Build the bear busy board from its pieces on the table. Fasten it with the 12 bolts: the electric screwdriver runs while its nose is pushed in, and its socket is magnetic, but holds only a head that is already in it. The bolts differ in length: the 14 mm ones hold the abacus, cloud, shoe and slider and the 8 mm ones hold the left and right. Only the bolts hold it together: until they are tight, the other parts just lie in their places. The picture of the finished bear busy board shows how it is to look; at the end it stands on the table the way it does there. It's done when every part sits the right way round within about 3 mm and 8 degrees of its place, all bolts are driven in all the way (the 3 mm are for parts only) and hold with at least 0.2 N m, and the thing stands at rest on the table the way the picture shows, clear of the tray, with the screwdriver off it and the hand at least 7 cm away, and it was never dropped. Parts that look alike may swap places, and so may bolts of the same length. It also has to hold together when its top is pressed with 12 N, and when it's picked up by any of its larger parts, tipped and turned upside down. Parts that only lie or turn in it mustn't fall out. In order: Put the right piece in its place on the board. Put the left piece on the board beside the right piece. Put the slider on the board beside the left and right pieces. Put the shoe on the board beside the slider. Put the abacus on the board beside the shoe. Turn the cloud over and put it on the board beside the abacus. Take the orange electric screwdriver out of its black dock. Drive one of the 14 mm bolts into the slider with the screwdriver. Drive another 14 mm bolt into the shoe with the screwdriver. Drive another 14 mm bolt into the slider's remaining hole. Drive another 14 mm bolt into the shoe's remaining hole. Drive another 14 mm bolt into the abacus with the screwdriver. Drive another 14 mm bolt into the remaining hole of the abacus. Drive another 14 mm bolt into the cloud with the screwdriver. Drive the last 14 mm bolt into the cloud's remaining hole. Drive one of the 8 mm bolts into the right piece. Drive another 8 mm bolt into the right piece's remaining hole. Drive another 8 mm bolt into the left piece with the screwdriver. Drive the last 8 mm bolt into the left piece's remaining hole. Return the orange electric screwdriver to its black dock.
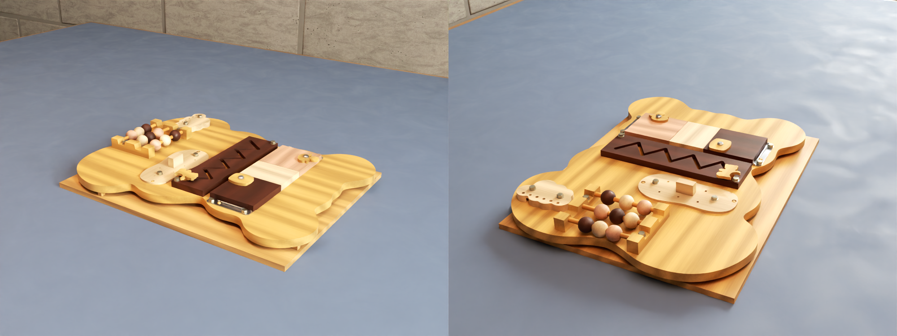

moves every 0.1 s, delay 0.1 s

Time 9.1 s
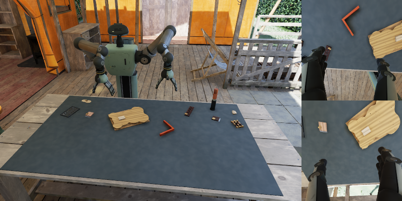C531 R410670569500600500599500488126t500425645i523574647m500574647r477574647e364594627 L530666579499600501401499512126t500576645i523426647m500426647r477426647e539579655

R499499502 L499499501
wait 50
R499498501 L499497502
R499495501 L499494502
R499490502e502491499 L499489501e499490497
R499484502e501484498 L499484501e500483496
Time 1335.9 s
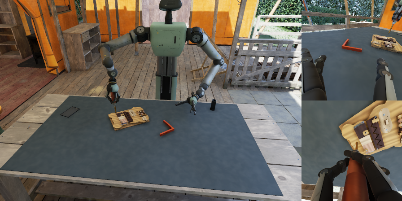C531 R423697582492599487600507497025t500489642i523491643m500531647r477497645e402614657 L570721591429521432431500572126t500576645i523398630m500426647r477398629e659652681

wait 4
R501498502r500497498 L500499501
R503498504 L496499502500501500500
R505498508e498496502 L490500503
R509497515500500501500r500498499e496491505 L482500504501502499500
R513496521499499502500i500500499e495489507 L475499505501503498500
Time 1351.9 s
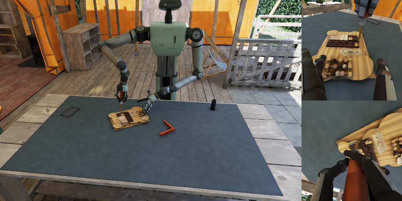C531 R436706600476596486597524499024t500489642i523490643m500531648r477497645e402609654 L478724606414542470467500594126t500576645i523398630m500426647r477398629e608675659

R500500501
R501500501
R502500501
R503499501
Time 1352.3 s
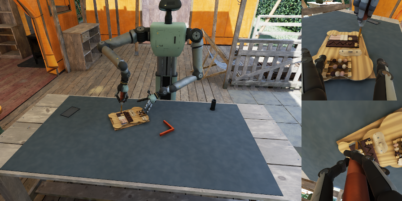C531 R436707600476596486597524499024t500489642i523490643m500531648r477497645e402609653 L478723607414542470467500594126t500576645i523398630m500426647r477398629e608676659

R503498501
hold
hold
R500497501500500498500
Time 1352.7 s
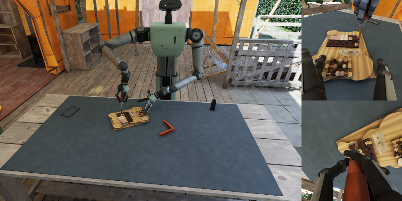C531 R436707600476596486597524499024t500489642i523490643m500531648r477497645e402609653 L478723606414542470467500594126t500576645i523398630m500426647r477398629e608676659

R496498501500500496500
R492499501500500493500
R489500501500500490500
R490499500500500491500
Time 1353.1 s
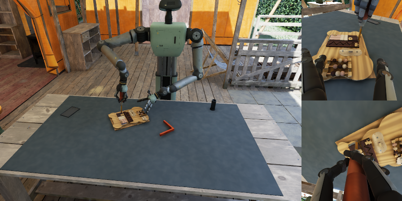C531 R434707600484598486599516499024t500489642i523490643m500531648r477497645e398606660 L478723607414542470467500594126t500576645i523398630m500426647r477398629e608676659

R495498501
hold
hold
hold
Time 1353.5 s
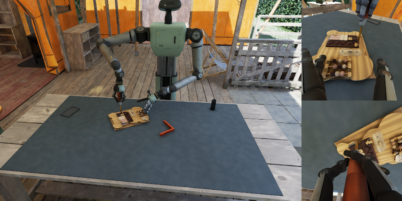C531 R431707600490599486599510499024t500489642i523490643m500531648r477497645e397606663 L478723607414542470467500594126t500576645i523398630m500426647r477398629e608676659

hold
R500498501
hold
hold
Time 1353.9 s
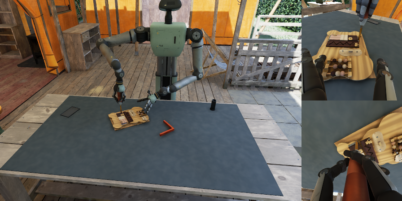C531 R431707600490598486599510499024t500489642i523490643m500531648r477497645e397606663 L478723607414542470467500594126t500576645i523398630m500426647r477398629e608676659

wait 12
Rr500497498
hold
hold
Rr500499499
hold
hold
hold
hold
R501499501
R501501501r500499500
R501503501
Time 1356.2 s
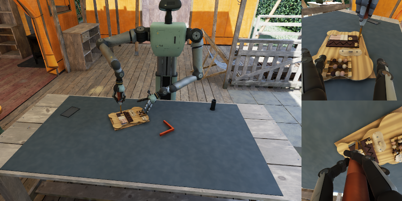C531 R431708600490599486599510499024t500489642i523490643m500531648r477497644e398606663 L478723607414542470467500594126t500576645i523398630m500426647r477398629e608676659

R501504501
R501505501r500498499
R501503501
hold
